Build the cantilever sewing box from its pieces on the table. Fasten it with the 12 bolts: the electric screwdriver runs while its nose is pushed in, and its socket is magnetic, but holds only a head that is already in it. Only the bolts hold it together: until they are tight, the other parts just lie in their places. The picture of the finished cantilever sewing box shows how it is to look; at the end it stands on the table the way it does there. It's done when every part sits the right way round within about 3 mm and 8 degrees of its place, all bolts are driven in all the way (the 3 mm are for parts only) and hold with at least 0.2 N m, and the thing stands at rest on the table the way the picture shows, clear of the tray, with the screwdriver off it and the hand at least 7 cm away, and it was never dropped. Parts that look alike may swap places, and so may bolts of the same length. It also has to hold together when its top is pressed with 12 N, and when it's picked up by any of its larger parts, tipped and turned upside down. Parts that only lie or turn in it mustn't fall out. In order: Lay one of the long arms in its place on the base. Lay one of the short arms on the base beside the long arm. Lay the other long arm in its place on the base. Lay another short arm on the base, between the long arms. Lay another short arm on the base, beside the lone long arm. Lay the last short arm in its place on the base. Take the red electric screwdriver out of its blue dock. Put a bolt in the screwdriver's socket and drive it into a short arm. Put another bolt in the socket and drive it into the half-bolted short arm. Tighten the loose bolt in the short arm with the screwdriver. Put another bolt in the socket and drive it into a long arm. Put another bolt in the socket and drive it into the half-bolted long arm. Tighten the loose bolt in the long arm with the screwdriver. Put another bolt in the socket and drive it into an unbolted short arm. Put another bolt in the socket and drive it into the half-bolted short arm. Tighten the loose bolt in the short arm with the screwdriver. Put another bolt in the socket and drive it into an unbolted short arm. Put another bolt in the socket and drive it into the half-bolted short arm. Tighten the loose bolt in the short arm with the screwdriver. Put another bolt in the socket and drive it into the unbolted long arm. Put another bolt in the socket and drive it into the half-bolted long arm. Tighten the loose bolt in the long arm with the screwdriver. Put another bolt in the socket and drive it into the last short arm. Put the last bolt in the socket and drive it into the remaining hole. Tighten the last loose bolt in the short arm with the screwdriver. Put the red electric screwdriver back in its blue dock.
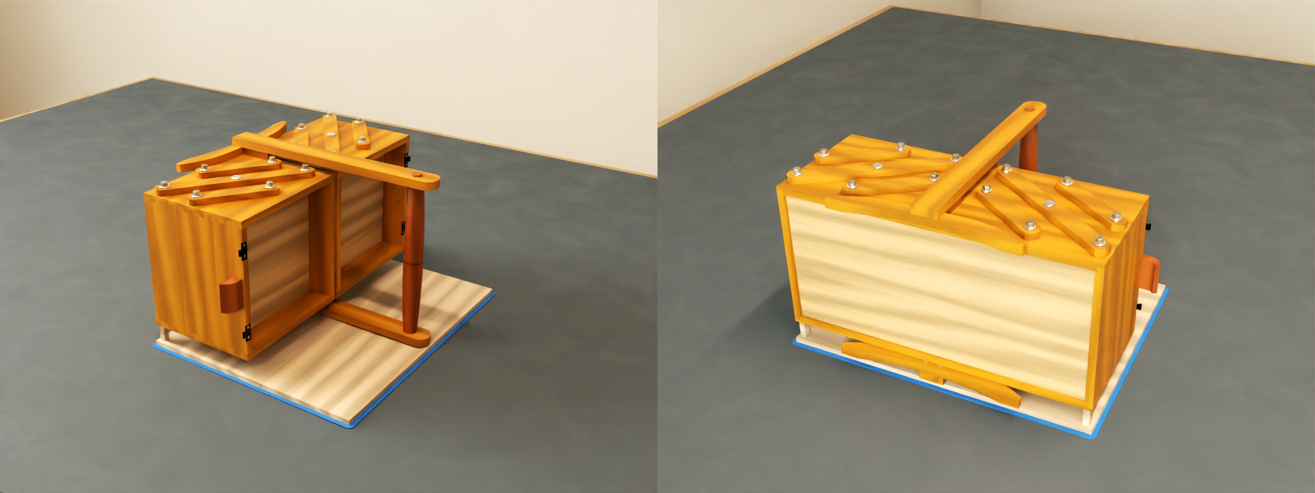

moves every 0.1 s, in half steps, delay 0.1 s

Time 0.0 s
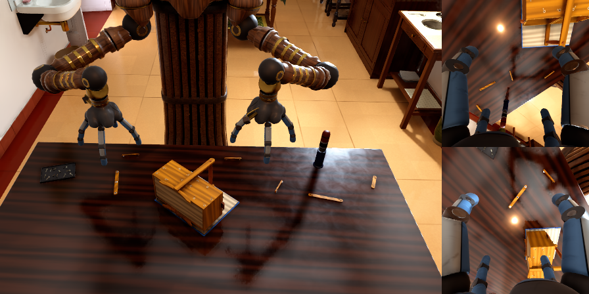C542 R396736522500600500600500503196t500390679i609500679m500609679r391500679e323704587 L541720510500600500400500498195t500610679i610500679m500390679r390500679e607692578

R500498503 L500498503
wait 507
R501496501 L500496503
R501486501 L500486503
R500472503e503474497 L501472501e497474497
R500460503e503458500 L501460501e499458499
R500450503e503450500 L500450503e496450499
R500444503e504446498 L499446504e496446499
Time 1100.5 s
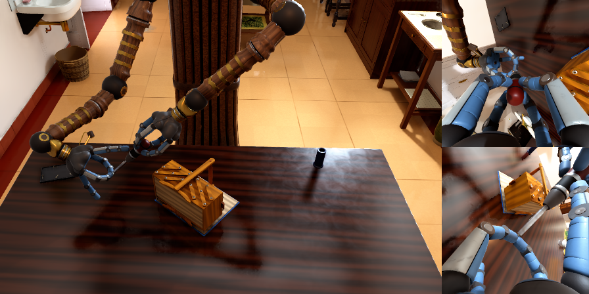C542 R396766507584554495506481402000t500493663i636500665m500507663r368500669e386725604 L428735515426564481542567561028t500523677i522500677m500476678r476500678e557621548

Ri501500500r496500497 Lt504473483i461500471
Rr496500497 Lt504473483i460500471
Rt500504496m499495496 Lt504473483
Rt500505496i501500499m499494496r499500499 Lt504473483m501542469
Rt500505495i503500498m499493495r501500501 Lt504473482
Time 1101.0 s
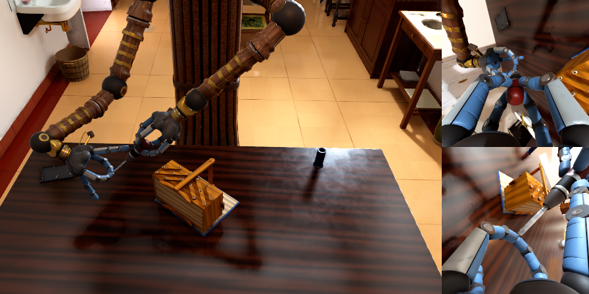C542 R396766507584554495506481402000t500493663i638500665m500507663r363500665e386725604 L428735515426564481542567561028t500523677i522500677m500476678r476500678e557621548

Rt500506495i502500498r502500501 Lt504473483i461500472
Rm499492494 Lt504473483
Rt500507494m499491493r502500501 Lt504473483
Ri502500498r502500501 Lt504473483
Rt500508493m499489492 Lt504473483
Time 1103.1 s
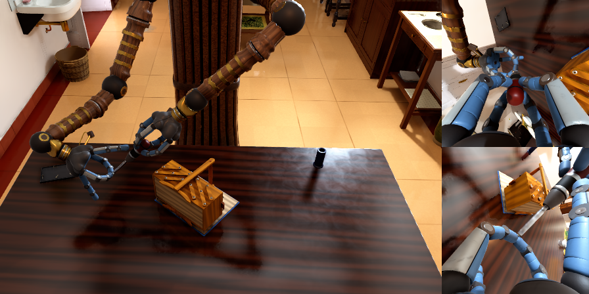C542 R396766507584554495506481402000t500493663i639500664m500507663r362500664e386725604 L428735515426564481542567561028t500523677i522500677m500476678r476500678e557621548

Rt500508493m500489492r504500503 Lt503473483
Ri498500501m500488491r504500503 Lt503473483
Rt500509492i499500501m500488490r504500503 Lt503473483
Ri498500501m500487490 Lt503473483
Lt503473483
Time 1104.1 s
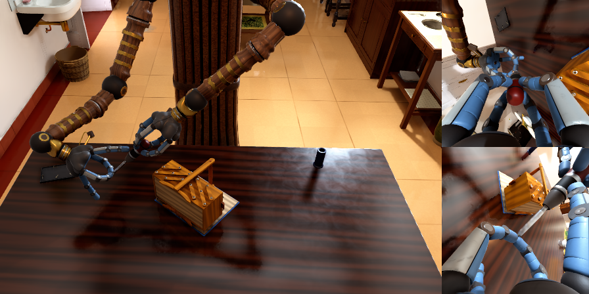C542 R396766507584554495506481402000t500493663i634500667m500507663r367500668e386725604 L427736515425564481542567561028t500523677i522500677m501476678r476500678e557622548

Rt500504496m500495496 Lt503473483
Rt500505496i501500499m500494496 L503496503490508499500t503473483i461500472
Rt500505495m500493495 L503496503479520497500t503473483
Rt500506495i499500501r501500501 L503496503474524495500t503473483
Rm500492494r502500501 L503496503474524495500t503473483
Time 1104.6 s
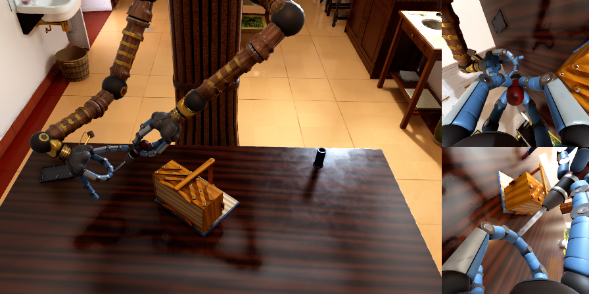C542 R396766507584554495506481402000t500493663i636500665m500507663r364500665e386725604 L427736515425564482549572550028t500523677i522500677m501476678r476500678e556622548

Rt500507494i498500502m500491493r502500502 L503496503473524494500t503473483
Ri498500502m500490493r502500501 L503498503473524494500t503473483
Rt500508493i497500502m500489492r502500501 L503498503474524495500t503473483
Ri498500501m500489491r502500501 L503498503474524495500t503473483
Rt500509492m500488490r502500501 L501496501474524495500t503473483
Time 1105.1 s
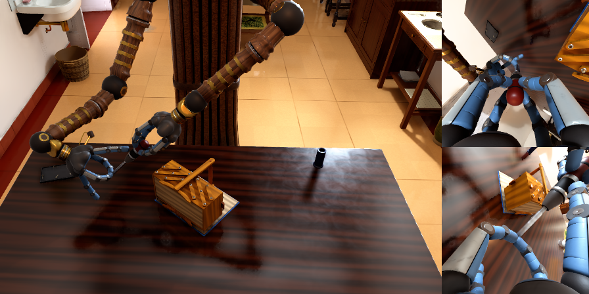C542 R396766507584554495506481402000t500493663i633500668m500507663r367500667e386725604 L427736515425564483561577518028t500523677i522500677m501476678r476500678e556622548

Ri498500501m500487490 L501496501474524495500t503473483
Rt500510491m500486489r502500502 L501496501474524495500t503473483
Rt500507494m500490493r501500501 L501496501474524495500t503473483
Rt500505496i501500500m500494496r499500500 L503496503474524495500t503473483i462500473
Rt500504496i503500498m500496497r497500498 L503498503473524494500t503473483
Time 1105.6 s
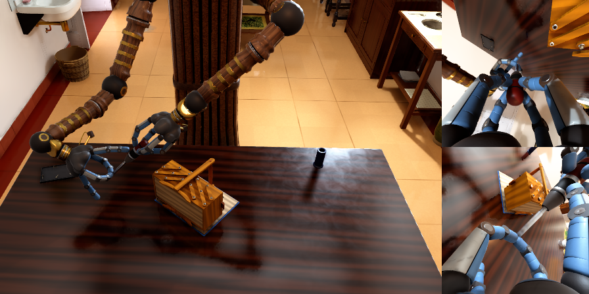C542 R396766507584554495506481402000t500493663i631500669m500507663r369500669e386725604 L427736514425564485566573484028t500523677i522500677m501476678r476500678e556622548

Ri504500497r496500497 L501496501473524494500t503473483i461500472
Ri504500497r496500497 L500496503474524495500t503473483
Rm501495496 L501496501474524495500t503473483i462500473r535500476
Rt500505496m501494496 L503496503476522494500t503473483
Rt500506495m501493495 L503496503484514496500t504473483
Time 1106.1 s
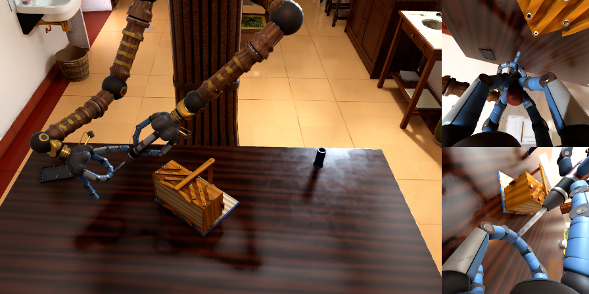C542 R396766507584554495506481402000t500493663i636500665m500507663r364500665e386725604 L427736514426565486563561451028t500523677i522500677m501476678r476500678e555621548

Ri499500501r501500501 Lt504473483
Ri498500501m501492494r502500501 Lt504473483
Rt500507494i498500502m501491493 Lt504473483
Ri498500501m501490493r502500501 Lt504473483
Rt500508493i498500501m501489492r501500501 Lt504473483
Rm501489491r502500501 Lt504473483
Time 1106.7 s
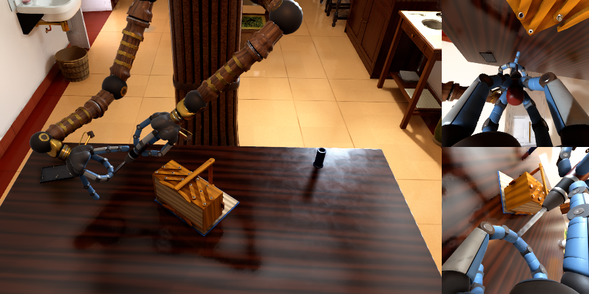C542 R396766507584554495506481402000t500493663i634500667m500507663r366500667e386725604 L427736514426566486561558446028t500523677i522500677m501476678r476500678e554620548

Rt500509492i498500501m501488490r502500502 L502496504501498501500t504473483
Rt500510492m501487490r502500502 L502498504513490504500t504473483
Rt500510491i498500502m501487489r502500501 L502498504521480506500t504473483
Rt500509492m501488490r501500501 L503496503526476507500t504473483
Rt500506494i499500501m501492494 L502496504526476507500t504473483
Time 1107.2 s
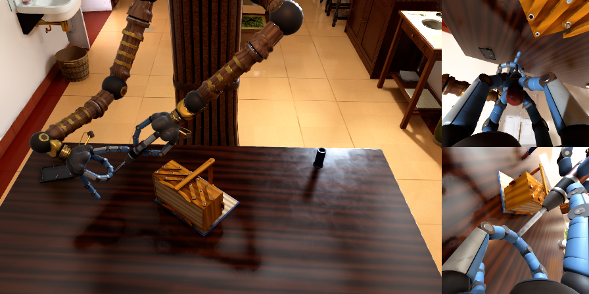C542 R396766507584554495506481402000t500493663i631500669m500507663r369500669e386725604 L427736514425565485565565460028t500523677i522500677m501476678r476500678e555621548

Rt500504496i501500499m501496497r498500499 L502498504526476507500t504473483
Ri504500497r496500497 L502496504524476506500t504473483
Rt500505496i505500497m501495496r495500496 L502496504524476506500t504473483
Rm501494496 L500496506526478507500t504473483
Rt500506495i501500499m501493495r499500499 L502496504526476507500t504473483
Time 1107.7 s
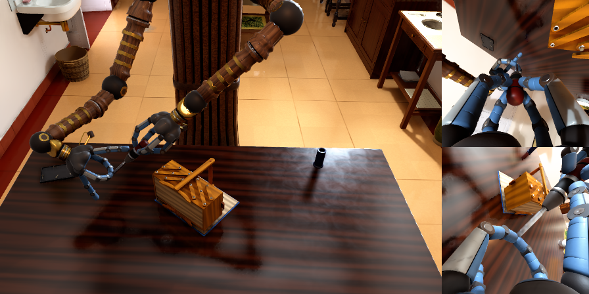C542 R396766507584554495506481402000t500493663i636500666m500507663r364500666e386725604 L427736514425564484566575493028t500523677i522500677m501476678r476500678e555621548

Rt500504497i501500499m501495497r501500500 L503496503526476507500t504473483i461499472
Ri502500498m500496497r500499500 L502496504526476507500t504473483
Rr498500499 L502498504526476507500t504473483
L502496504526476507500t504473483
Rt500505496m501495496 L502496504526478507500t504473483
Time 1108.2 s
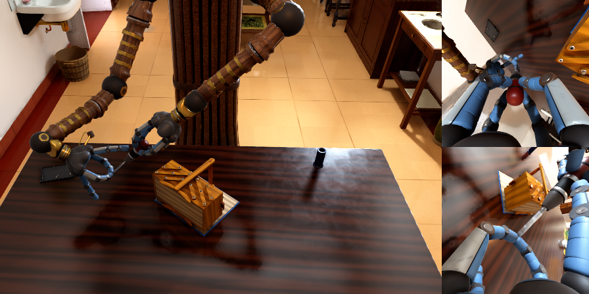C542 R396766507584554495506481402000t500493663i637500665m500507663r362500665e386725604 L427736515425564482559576527028t500523677i522500677m501476678r476500678e556622548

Ri499500501m501494496 L503496503524478506500t504473483
Rt500506495m501493495r500500499 L501496501524476506500t504473483
Ri498500502m501492494 L500496503526476507500t504473483i461500471
Ri498500502m501491494r502500501 L500496503523478508500t504473483
Rt500507494i498500501m501490493r503500502 L500496503513488504500t504473483
